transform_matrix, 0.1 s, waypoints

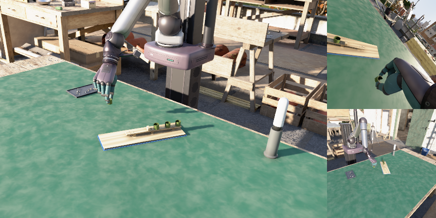R 540 82 86, 0 0 -100, 90 45 0, 7, tips 15 31 124, 16 62 125, 7 44 65, -10 42 57, -22 41 53. Base. Camera 1290 919 604, -71 -54 -44, -62 78 5
matrix: -0.446 0.895 -0.002 0.540 0.895 0.446 -0.005 0.082 -0.003 -0.004 -1.000 0.086; gripper: 0.007; thumb: 0.015 0.031 0.124; index: 0.016 0.062 0.125; middle: 0.007 0.044 0.065; ring: -0.010 0.042 0.057; little: -0.022 0.041 0.053
base: 0.000 0.000 0.000

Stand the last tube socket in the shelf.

matrix: -0.696 0.718 -0.003 0.568 0.718 0.696 0.005 0.168 0.006 0.002 -1.000 0.084; gripper: 0.000; thumb: 0.015 0.038 0.122; index: 0.016 0.056 0.123; ring: -0.011 0.042 0.057; little: -0.021 0.041 0.053
